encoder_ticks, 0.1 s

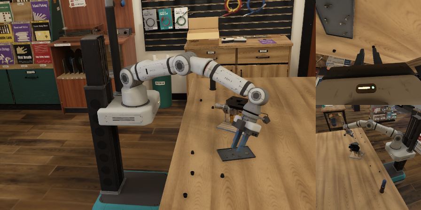R joints 33 68 42 -26 82 117, 602 -468 95, -37 -28 -89, 59 -80 0, 25. Torso joints 455. Base. Camera 529 -1617 758, -19 91 -38, 98 18 -7
2424,2817,2528,1752,2977,3378,25,455,0,0,2048

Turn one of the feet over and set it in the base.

2462,2846,2513,1736,2963,3380,25,455,0,0,2048
